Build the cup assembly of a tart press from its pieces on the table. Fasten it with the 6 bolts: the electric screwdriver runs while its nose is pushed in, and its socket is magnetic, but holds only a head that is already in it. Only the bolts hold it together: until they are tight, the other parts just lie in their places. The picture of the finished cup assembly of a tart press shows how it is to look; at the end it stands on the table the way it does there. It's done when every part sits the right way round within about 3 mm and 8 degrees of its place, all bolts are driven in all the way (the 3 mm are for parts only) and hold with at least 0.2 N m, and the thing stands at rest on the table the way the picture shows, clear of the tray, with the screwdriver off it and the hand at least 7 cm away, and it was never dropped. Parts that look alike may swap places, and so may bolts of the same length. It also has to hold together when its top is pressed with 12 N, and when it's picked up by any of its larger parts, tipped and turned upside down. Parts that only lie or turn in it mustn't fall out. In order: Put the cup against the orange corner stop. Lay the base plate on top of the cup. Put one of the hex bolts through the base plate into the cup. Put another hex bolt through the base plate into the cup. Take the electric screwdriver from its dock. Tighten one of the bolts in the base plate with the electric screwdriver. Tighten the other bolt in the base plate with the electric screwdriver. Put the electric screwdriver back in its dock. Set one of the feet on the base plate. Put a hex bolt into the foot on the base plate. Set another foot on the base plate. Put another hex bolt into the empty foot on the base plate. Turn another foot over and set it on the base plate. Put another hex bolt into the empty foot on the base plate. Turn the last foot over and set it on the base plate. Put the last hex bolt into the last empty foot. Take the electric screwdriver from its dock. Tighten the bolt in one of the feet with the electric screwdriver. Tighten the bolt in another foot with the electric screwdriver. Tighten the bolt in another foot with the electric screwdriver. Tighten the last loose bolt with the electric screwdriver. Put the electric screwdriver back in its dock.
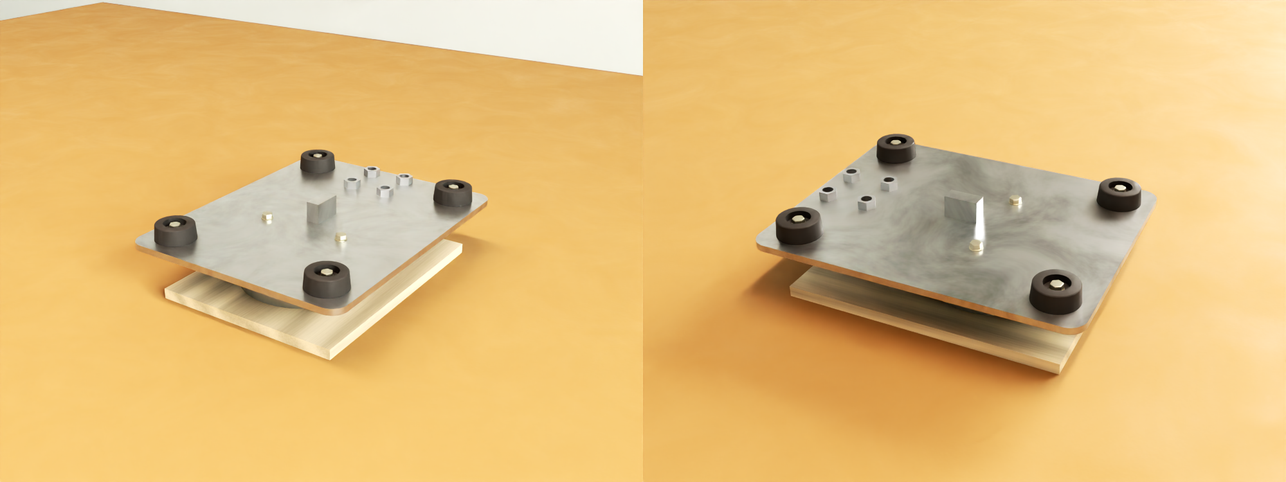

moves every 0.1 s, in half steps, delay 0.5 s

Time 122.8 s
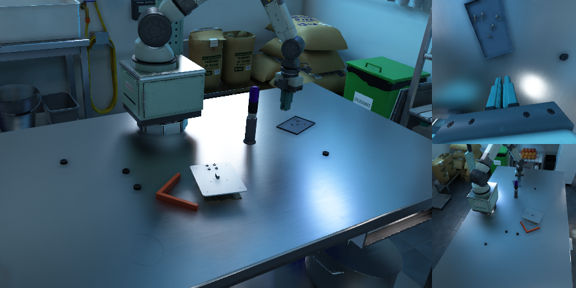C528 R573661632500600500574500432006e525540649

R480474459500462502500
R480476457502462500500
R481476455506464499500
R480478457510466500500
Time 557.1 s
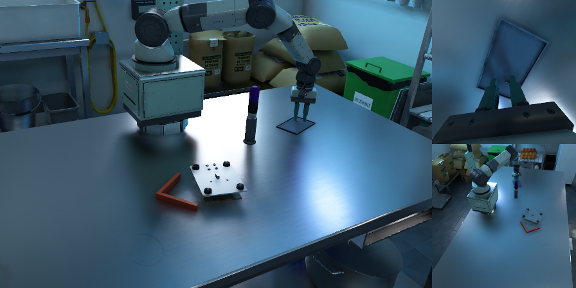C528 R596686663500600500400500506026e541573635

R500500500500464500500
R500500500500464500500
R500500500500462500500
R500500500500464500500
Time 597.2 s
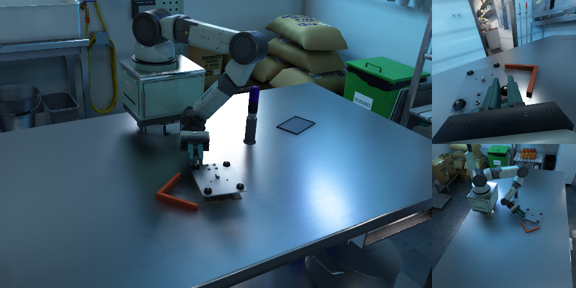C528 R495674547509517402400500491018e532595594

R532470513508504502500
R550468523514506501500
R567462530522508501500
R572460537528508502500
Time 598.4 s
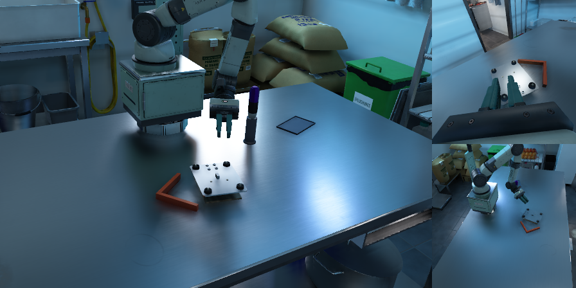C528 R517654559500546411400500500026e523546607

R532474552535508497500
R530474553538508496500
R527474555538508496500
R525474558536508495500
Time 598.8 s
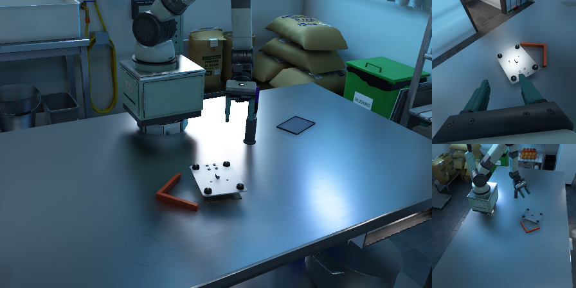C528 R527647570495568427400500506062e510528613

R520474563536508495500
R514472568536508495500
R511470574536508495500
R508472577536510495500
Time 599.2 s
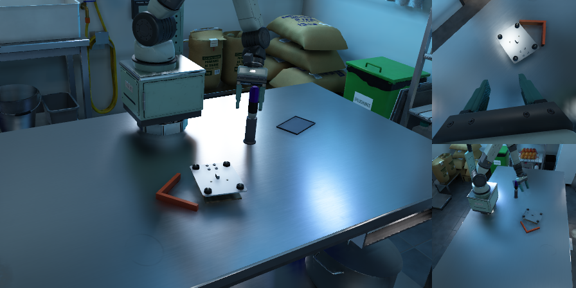C528 R535641581494585448401500512062e499520615

R504474578533510497500
R498482569525508497500
R495490554517506497500
R496502530510504500500
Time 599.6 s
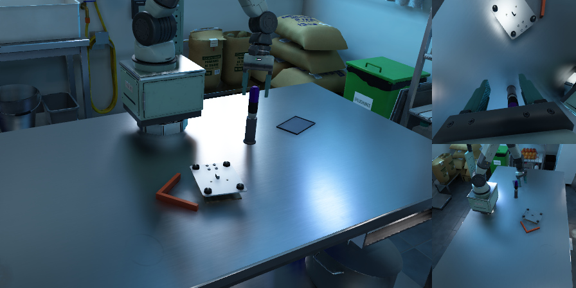C528 R540634595497596473402501518062e490515613

R498510510504502501500
hold
R498504500
hold
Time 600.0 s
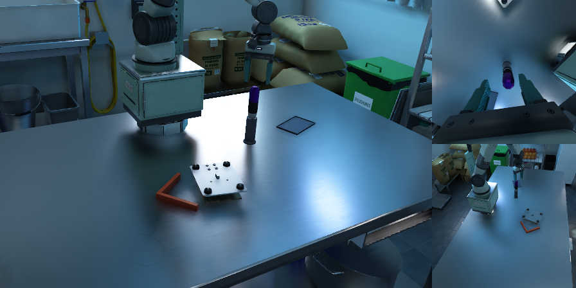C528 R542629612500600495403501524062e484513613

hold
R500502500
hold
hold
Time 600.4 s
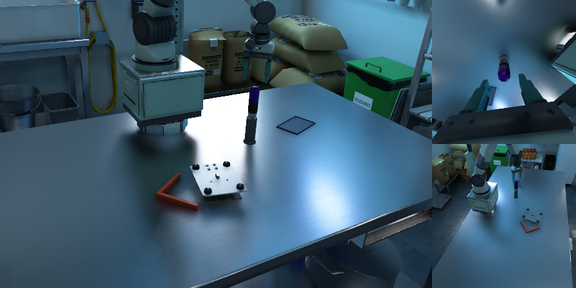C528 R542629616500600500403500526062e484513612

hold
hold
hold
hold
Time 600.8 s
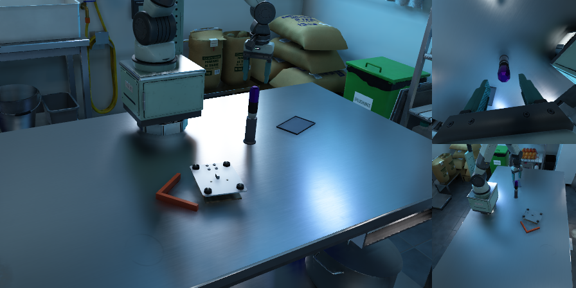C528 R542630616500600500403500526062e485513612

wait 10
R500500500500500500494
R500504500500504500500
R500510500500508500500
R500524502500512500500
R497538504500516500500
R498550502500514500500
R500556500500510500500
R500556500
R500554502
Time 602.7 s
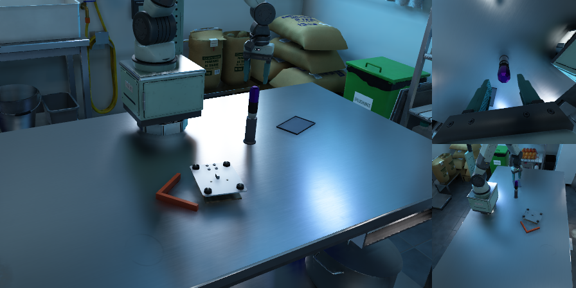C528 R542631615500600500404500529056e485513612

R500546500
R500536500
R500524500
R500512500
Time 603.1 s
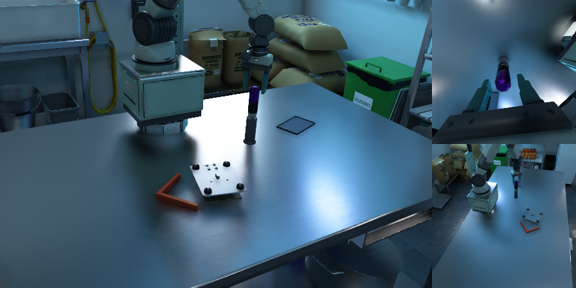C528 R542641616500600500407500538056e493517610

hold
hold
R500500500500500500460
R500500500500500500460
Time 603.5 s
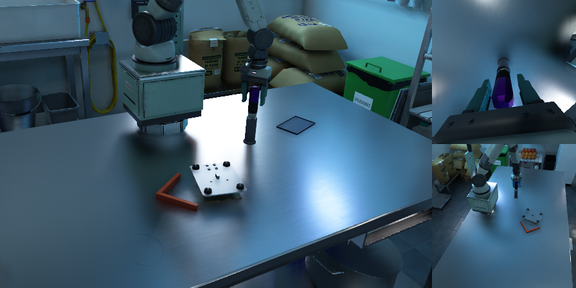C528 R542651616500600500408500538056e500523609

R500500500500500500460
R500500500500500500460
R500500500500500500463
hold
hold
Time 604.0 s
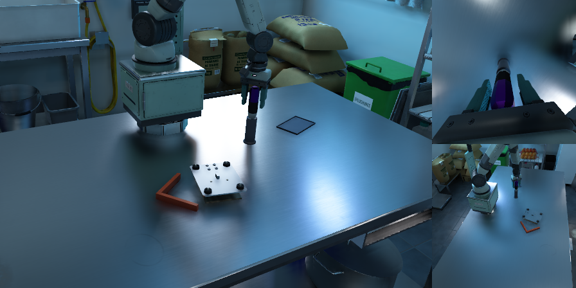C528 R542653616500600500408500538056e502524609

hold
hold
hold
hold
